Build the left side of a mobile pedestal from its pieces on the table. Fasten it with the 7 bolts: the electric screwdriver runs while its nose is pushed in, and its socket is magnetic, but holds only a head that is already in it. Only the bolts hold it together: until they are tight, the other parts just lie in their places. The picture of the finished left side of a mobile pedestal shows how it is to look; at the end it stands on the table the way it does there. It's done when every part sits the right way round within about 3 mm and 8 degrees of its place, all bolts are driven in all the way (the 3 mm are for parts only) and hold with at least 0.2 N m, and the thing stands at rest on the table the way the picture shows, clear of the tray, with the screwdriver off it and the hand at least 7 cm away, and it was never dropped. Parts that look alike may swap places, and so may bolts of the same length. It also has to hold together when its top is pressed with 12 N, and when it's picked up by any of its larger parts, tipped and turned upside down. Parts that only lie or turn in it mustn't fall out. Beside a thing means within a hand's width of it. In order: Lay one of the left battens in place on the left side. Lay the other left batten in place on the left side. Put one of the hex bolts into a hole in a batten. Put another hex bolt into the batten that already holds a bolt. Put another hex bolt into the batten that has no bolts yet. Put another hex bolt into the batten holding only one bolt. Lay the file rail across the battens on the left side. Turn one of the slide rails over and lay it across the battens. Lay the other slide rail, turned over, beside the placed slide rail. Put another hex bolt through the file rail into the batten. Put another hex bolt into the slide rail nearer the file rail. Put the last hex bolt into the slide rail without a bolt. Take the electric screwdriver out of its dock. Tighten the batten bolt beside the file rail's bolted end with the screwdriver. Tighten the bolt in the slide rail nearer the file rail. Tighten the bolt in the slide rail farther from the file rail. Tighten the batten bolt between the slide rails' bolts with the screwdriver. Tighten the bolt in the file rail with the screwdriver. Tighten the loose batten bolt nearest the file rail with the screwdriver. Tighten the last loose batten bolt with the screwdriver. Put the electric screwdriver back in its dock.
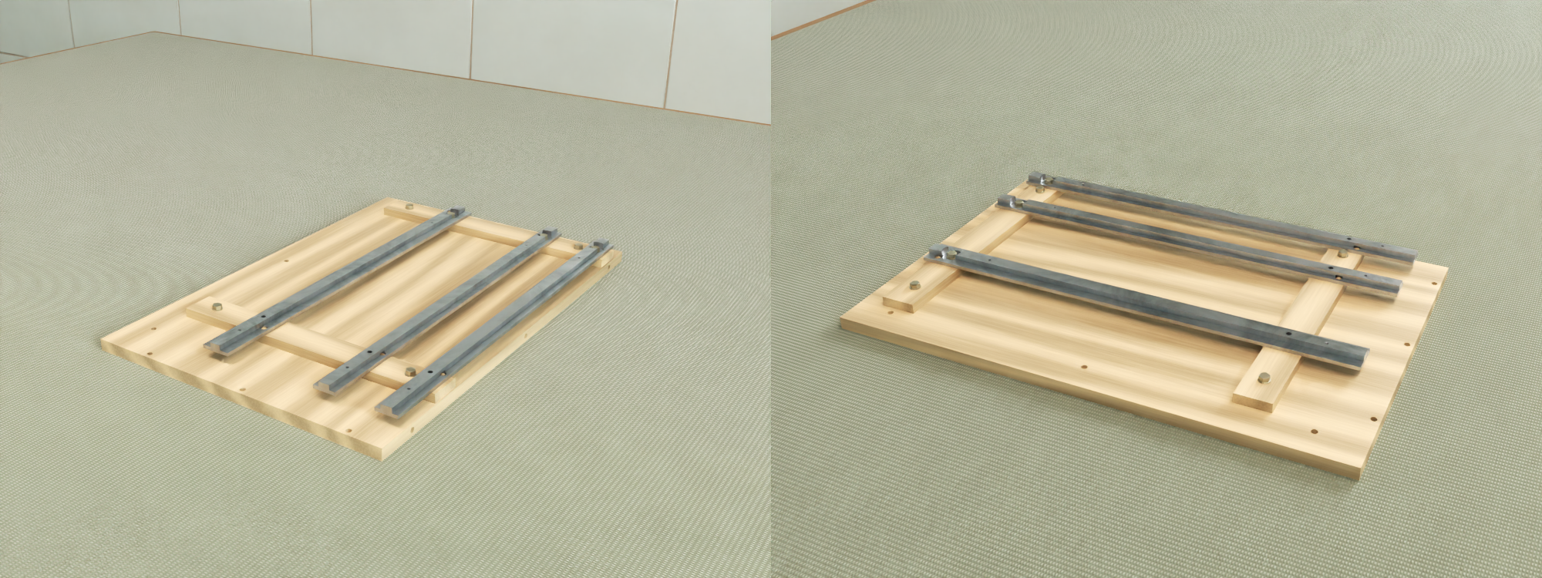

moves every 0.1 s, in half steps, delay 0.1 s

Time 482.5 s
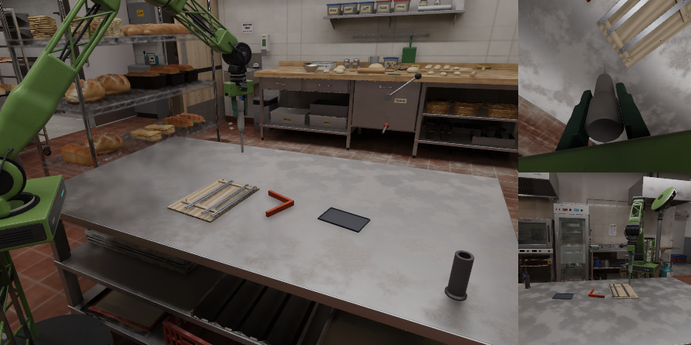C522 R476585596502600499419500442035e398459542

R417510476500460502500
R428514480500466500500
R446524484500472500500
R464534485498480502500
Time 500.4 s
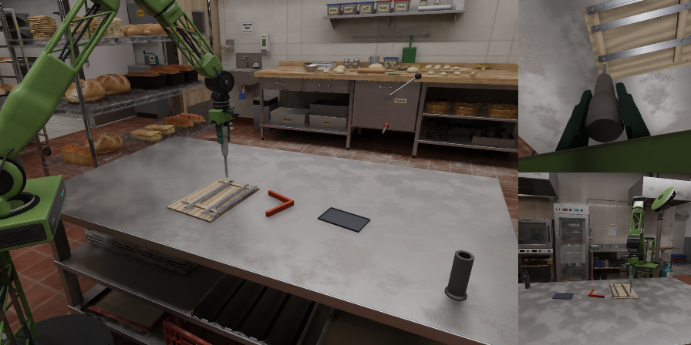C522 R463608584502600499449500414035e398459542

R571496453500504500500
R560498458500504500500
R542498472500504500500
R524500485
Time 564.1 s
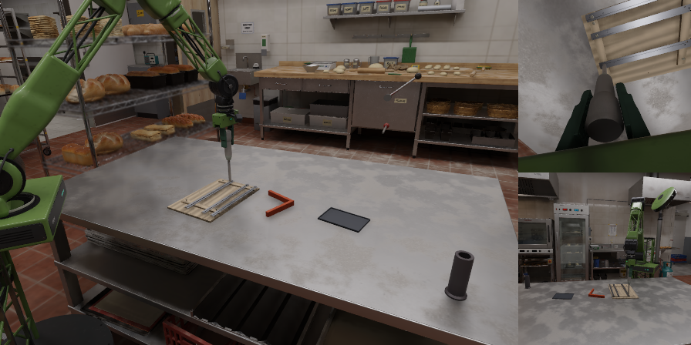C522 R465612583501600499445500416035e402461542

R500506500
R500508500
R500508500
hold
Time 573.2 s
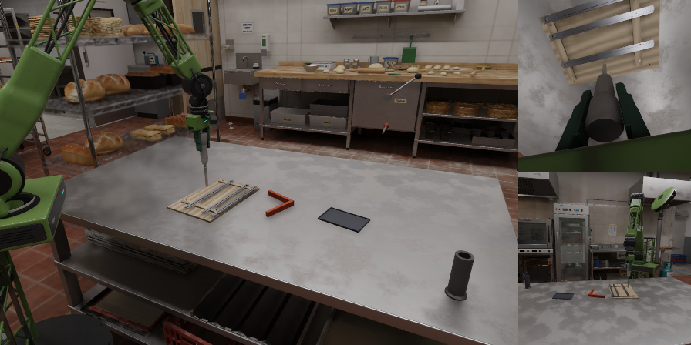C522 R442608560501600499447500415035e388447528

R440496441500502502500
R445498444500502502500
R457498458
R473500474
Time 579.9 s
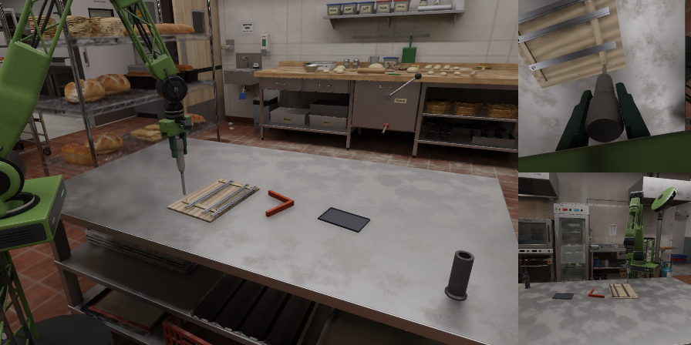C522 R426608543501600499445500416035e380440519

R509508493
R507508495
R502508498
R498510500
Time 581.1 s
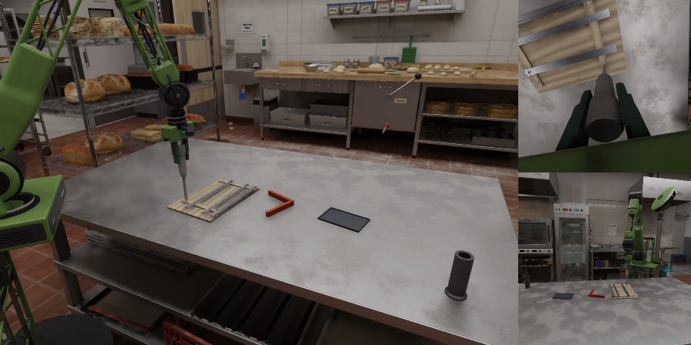C522 R427613542501600499445499416035e385443521

R500506500
hold
hold
hold
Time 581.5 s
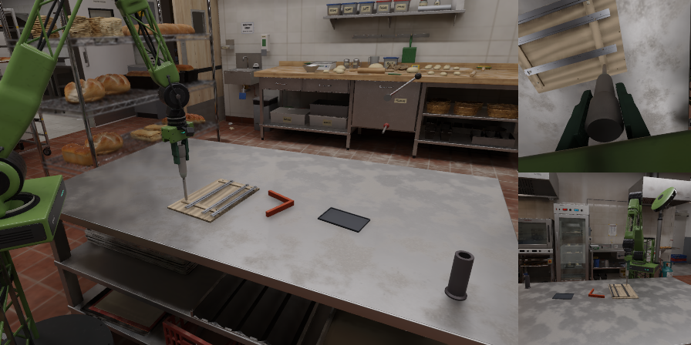C522 R427613542501600499445500416035e386443521

hold
hold
R500504500
hold
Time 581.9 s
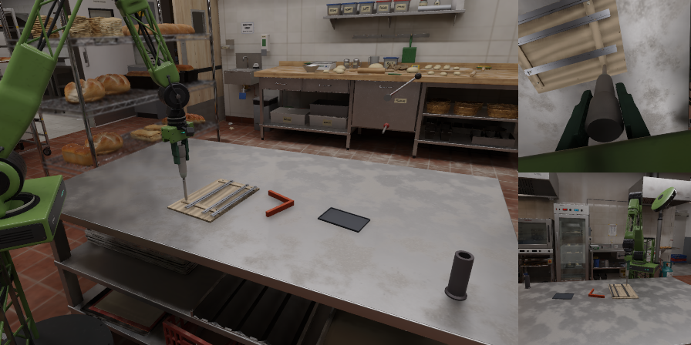C522 R427613542501600499445500416035e386443521

R500506500
hold
R498504502
R498504502
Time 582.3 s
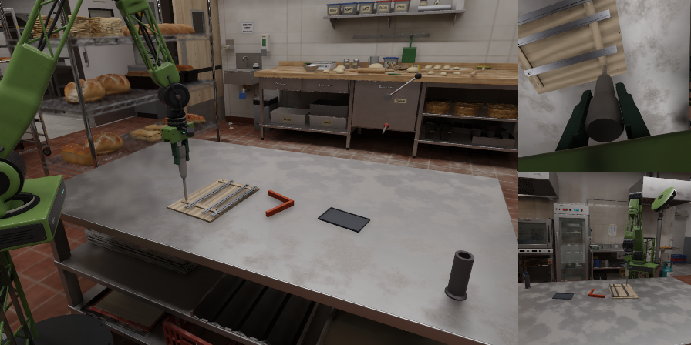C522 R427613542502600498445499416035e386444521

hold
R498506500
hold
hold
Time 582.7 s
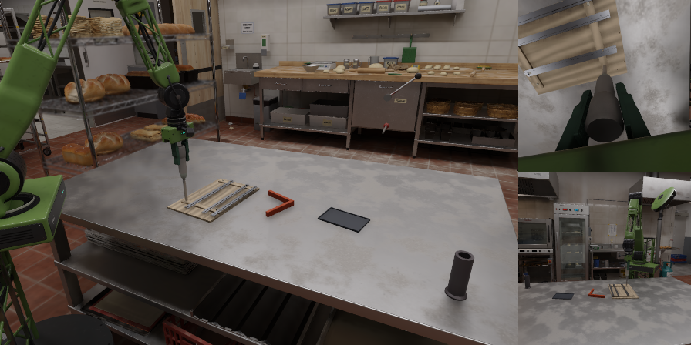C522 R427614542502600498445500416035e386444521

hold
hold
hold
hold
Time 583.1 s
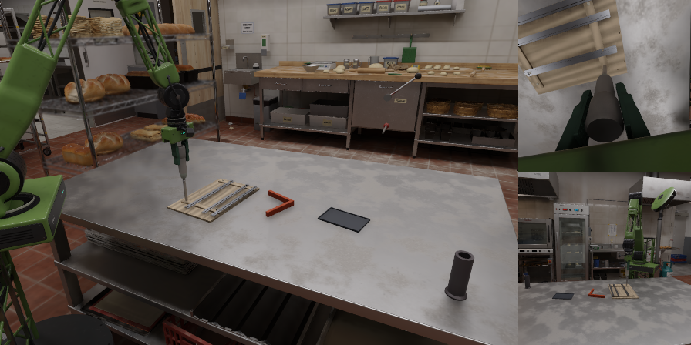C522 R427614542502600498445500416035e386444521

hold
R498506500
hold
hold
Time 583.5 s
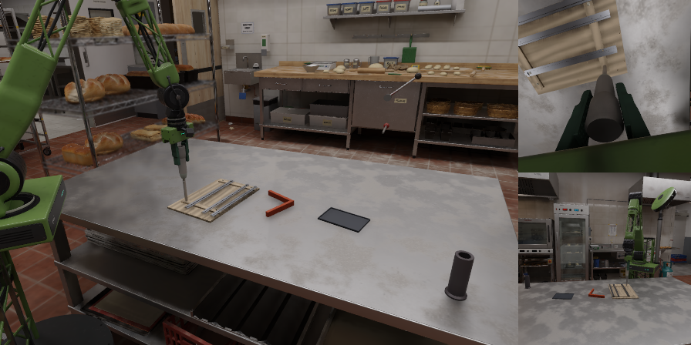C522 R427614542502600498445500416035e386444521

hold
hold
R498506502
hold
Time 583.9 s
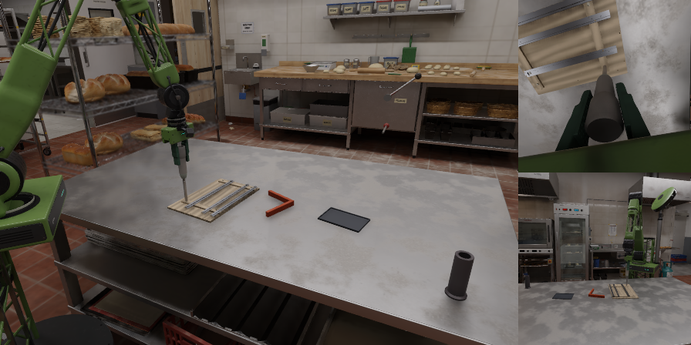C522 R427614542502600498445500416035e386444521

hold
hold
hold
R498506502
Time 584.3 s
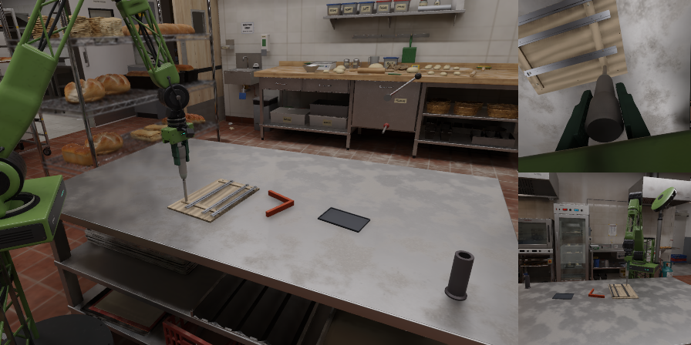C522 R427614542502600498445500416035e387444521

hold
hold
hold
R498506500
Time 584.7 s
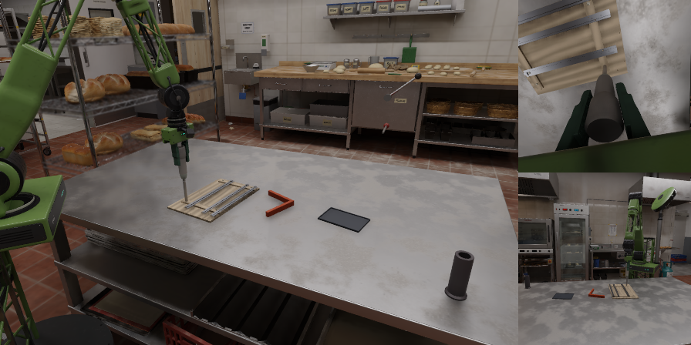C522 R427614542502600498445500416035e387444521

hold
hold
hold
hold
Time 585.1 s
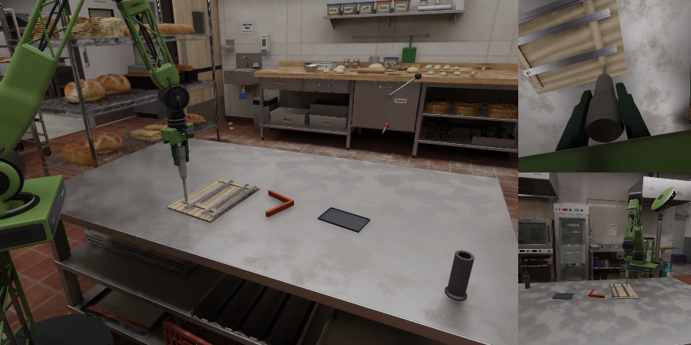C522 R427614542502600499445500416035e387444521

hold
hold
hold
hold
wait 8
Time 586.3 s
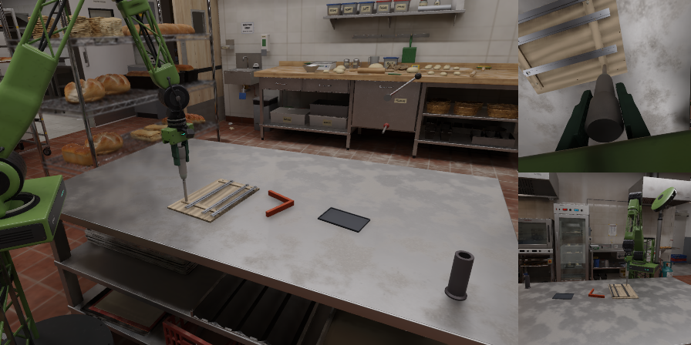C522 R427614542501600499445500416035e387444521

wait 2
R500502500500498500500
R498500500500494500500
R498496500500494500500
R500492500500494500500
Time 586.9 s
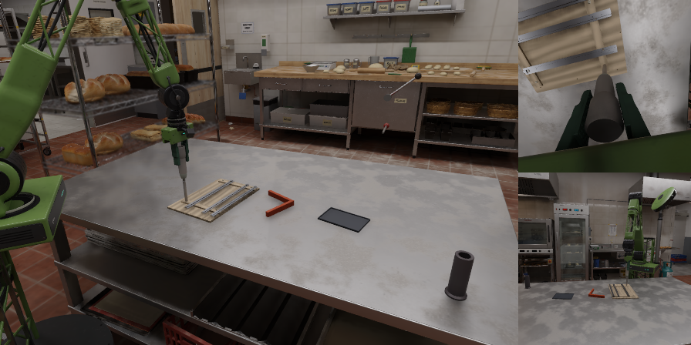C522 R427614542502600499447500415035e387444521

R500490500
R500486500500498500500
R500488500
hold
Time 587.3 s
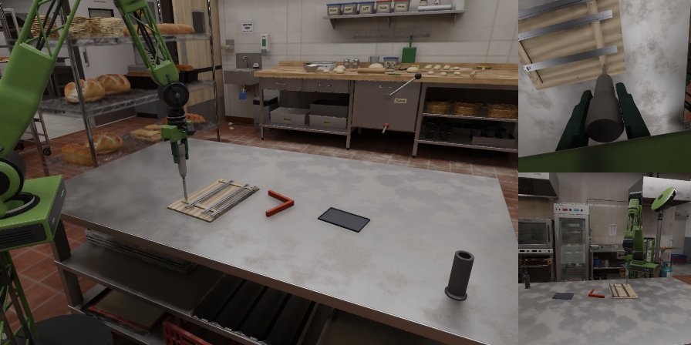C522 R427612542502600499450500414035e385443520

hold
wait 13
R500492498
R505486497
R518484488
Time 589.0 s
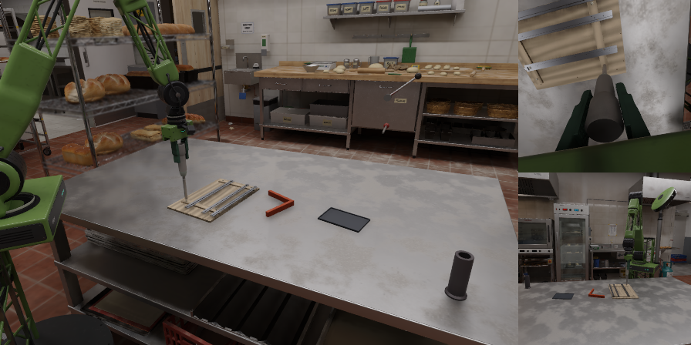C522 R427611542502600499450500414035e384442520

R535486479500502500500
R553488467
R564490459500504500500
R573494454
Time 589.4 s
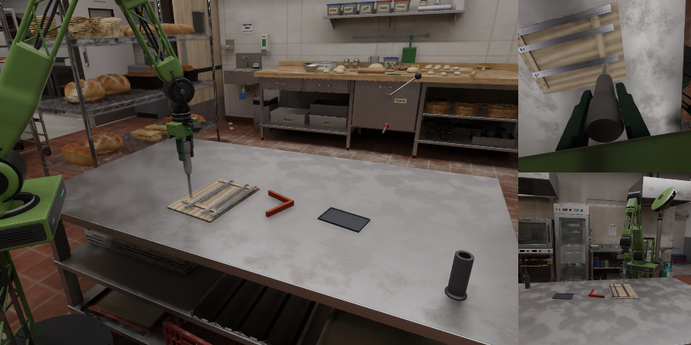C522 R434608537501600499449500414035e386442515

R573496452500504500500
R567496455
R558498462498504498500
R540500473
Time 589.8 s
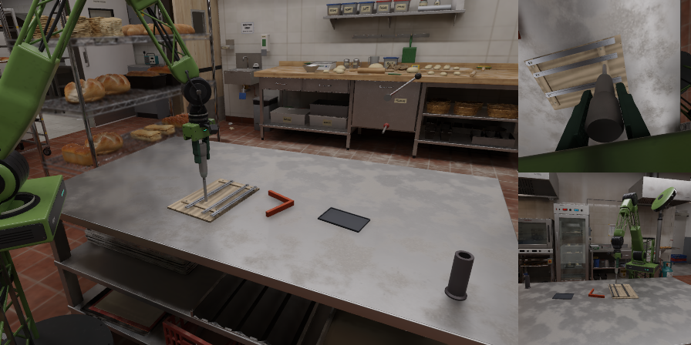C522 R450608527501600499446500416035e394445508

R522500485
R509498495
hold
hold
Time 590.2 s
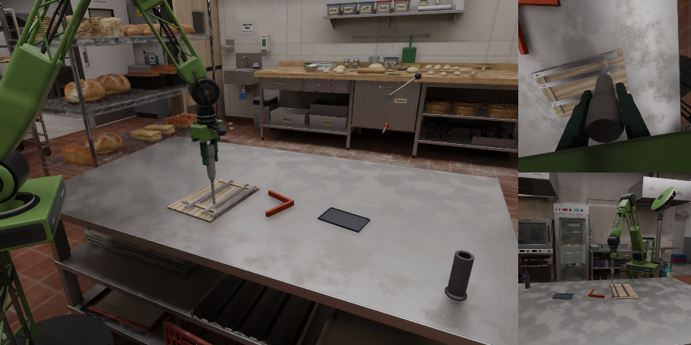C522 R456608523502600499445500416035e397446506

hold
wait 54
R502500498
R506504497
R507506495
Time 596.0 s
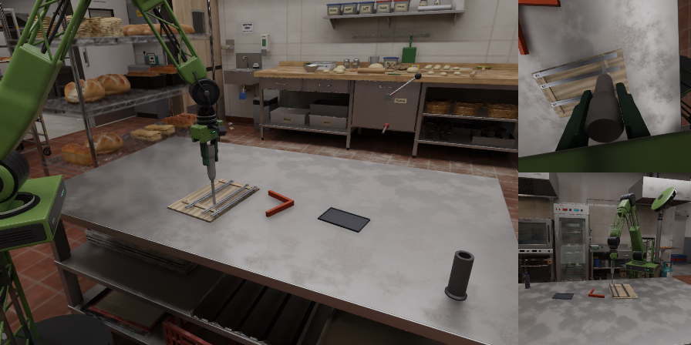C522 R456608523502600498445500416035e397446506

R507508495
R503508496
R500510500
R498508502
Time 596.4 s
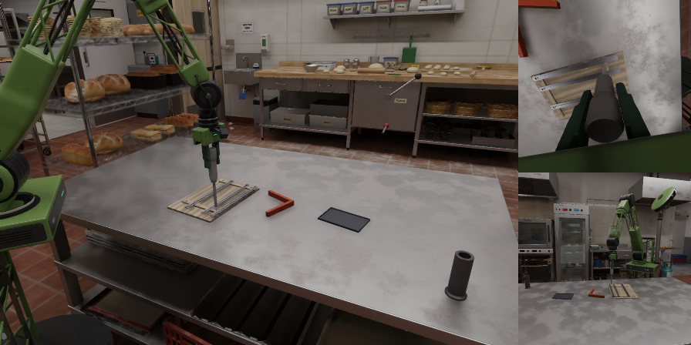C522 R458610522502600498445500416035e399448506

R500506502
R500506500
R500506500
R500504500
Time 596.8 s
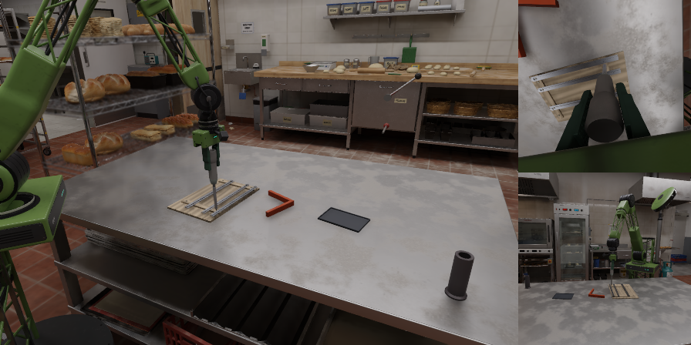C522 R457612522502600498445500416035e400449507

R500506500
R500508500
R500508500
hold
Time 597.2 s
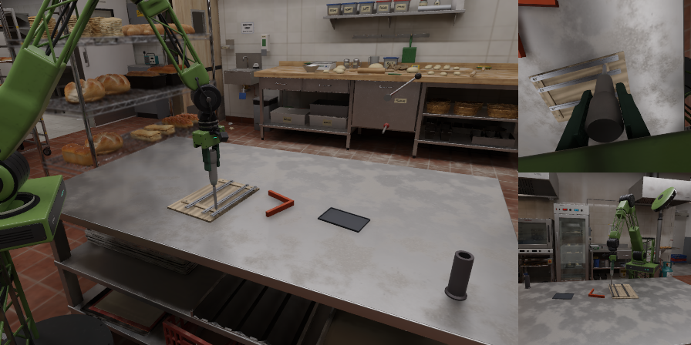C522 R457613522502600499445500416035e401449507

R500506502
hold
hold
hold
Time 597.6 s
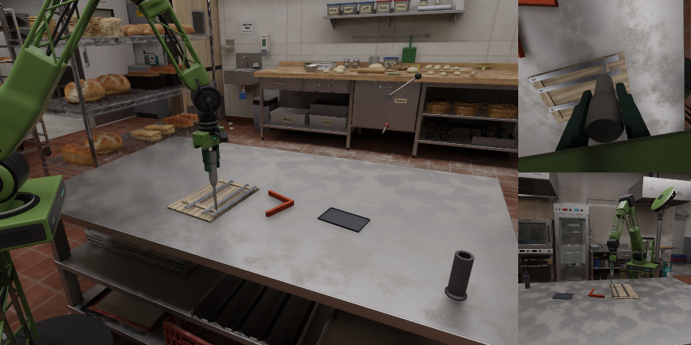C522 R457613522502600498445499416035e401449507

hold
hold
hold
R500504500
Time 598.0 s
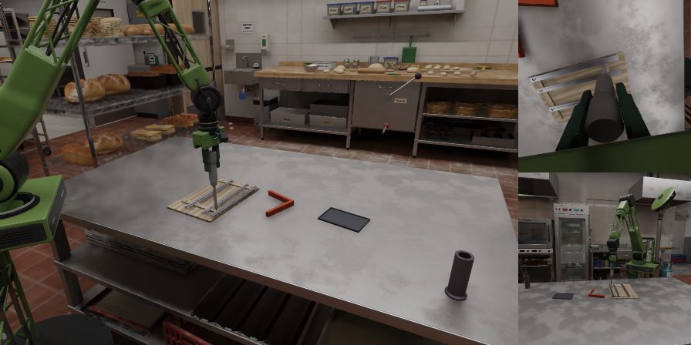C522 R457613522502600498445500416035e401449507

hold
R500506500
hold
hold
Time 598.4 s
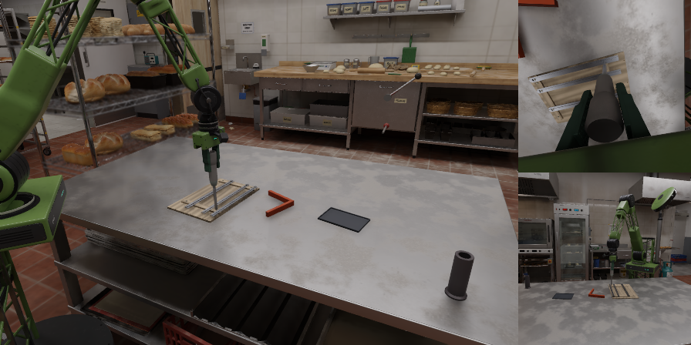C522 R457614522502600498445500416035e402449507

hold
hold
R500506498
hold
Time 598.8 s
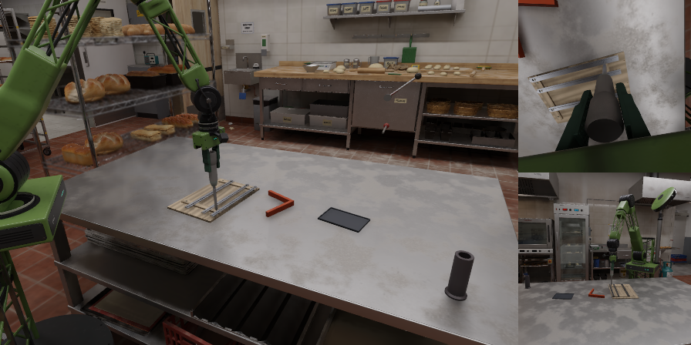C522 R457614522502600498445500416035e402449507

R500506500
hold
hold
hold
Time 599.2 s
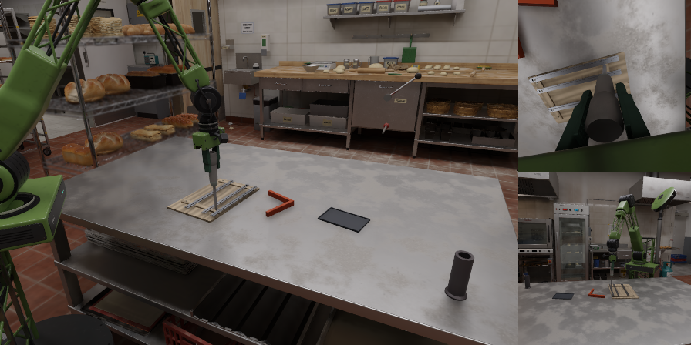C522 R457614522502600498445500416035e402450507

R500504502
hold
hold
R500506500
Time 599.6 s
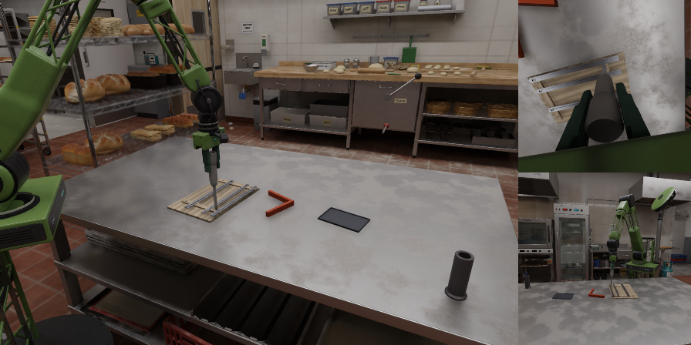C522 R458614522502600498445499416035e402450507

hold
hold
hold
hold
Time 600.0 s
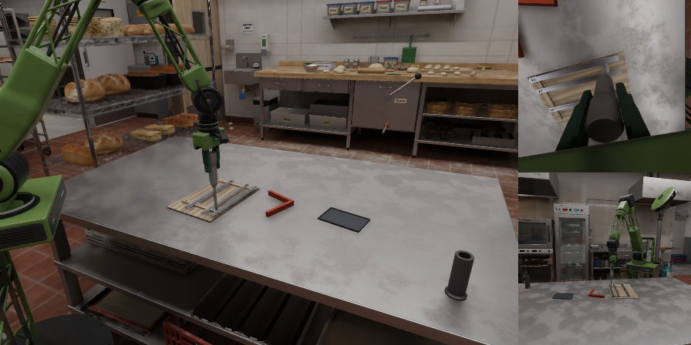C522 R458614522502600498445500416035e402450507

R500506500
hold
hold
hold
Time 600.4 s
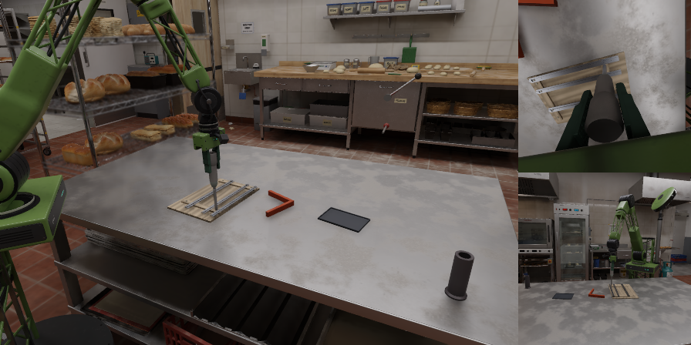C522 R458614522502600498445500416035e402450507

hold
R498506500
hold
hold
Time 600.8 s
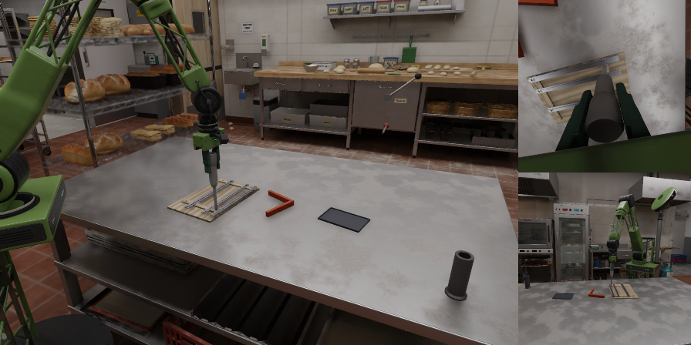C522 R457615522502600498446500416035e402450507

R500504500
hold
hold
hold
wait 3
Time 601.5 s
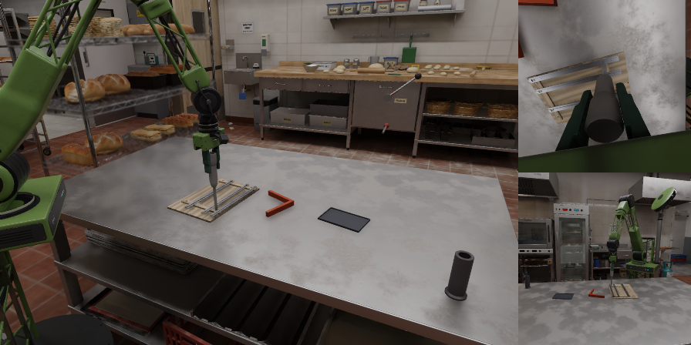C522 R457614522502600499445500416035e402450507

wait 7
R500502500500498500500
R500498500500494500500
R500494500500492500500
R500492500500494502500
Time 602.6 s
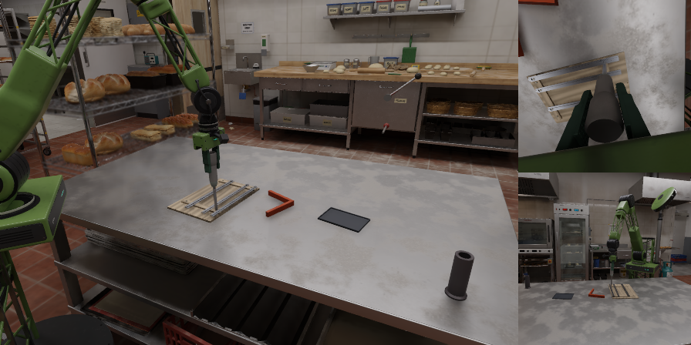C522 R457614522502600499447500415035e402450507

R498488500
R498486500500498500500
R500490502
hold
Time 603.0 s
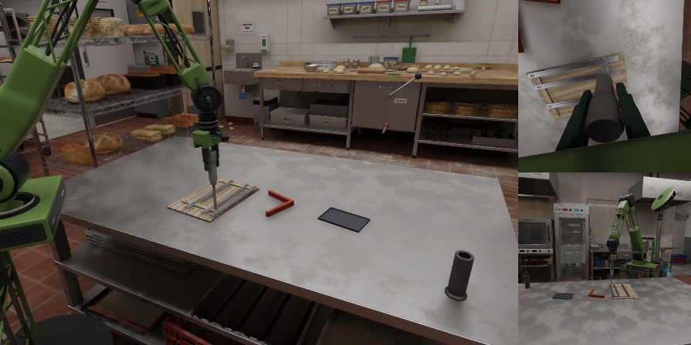C522 R457612522502600499450500414035e401449506

hold
hold
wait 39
R498494500
R498486500
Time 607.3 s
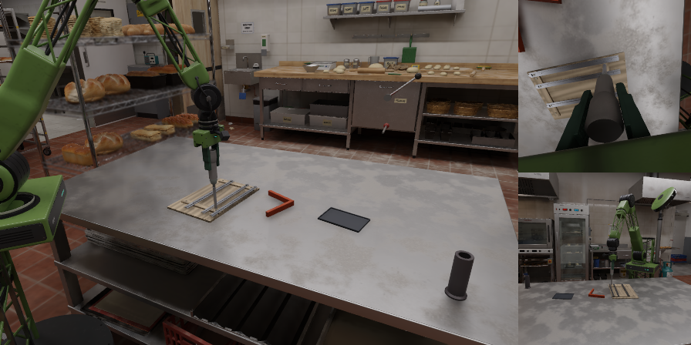C522 R457612522502600499450500413035e400449506

R500470500
R500452500
R500434498
R498418498
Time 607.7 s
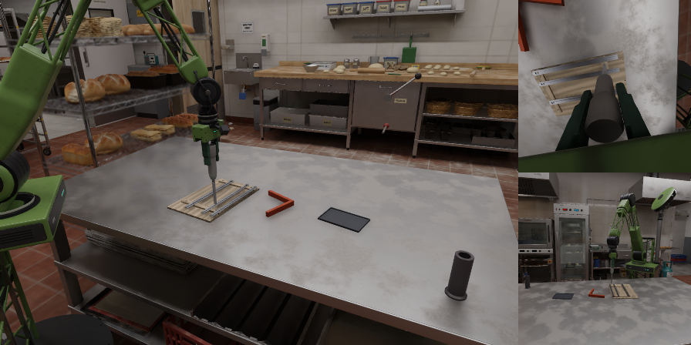C522 R457606522501600499450500413035e396445505

R501418496
R501428496
R502448498
R500466500
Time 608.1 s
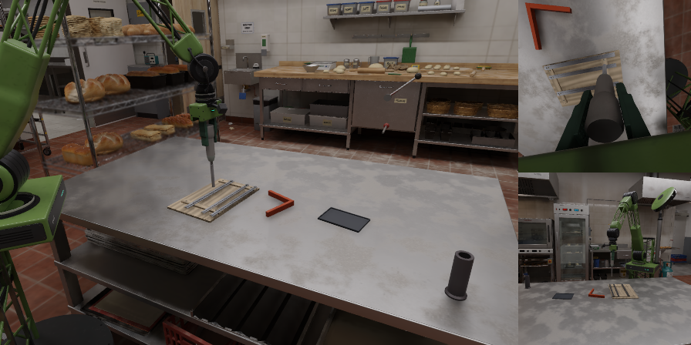C522 R457589521502600499450500413035e383438501

R500482502
hold
hold
hold
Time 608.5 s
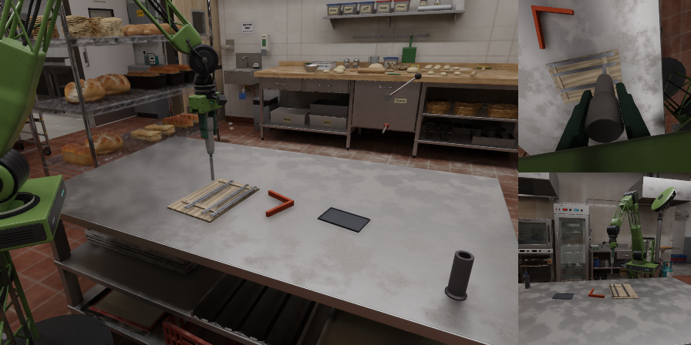C522 R457584522502600499450500413035e380437500

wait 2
B501498497
B506493490
B514486479
B521477467
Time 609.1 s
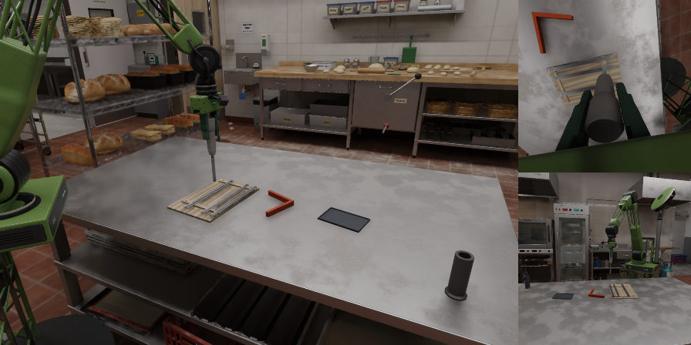C522 R460584517502600499448500414035e382437498

B527470457
B534466448
B540463441
B546461436
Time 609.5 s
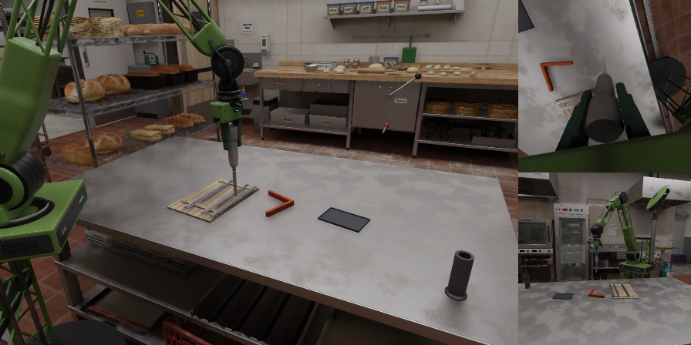C522 R482584485501600498437500423035e400437479

R500498498 B551462433
B553463432
B554466432
B555471434
